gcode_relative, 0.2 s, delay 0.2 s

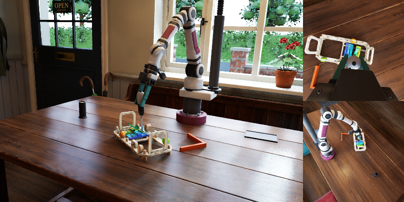R 397 -105 172, 33 -16 -93, -44 -90 0, 35. Camera 1375 488 471, -85 -46 -24, -49 87 3

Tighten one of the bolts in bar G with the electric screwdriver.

G91 G1 X0.1 Y-0.1 Z2.2 A0.4 B0.4 C-0.5 S24.7
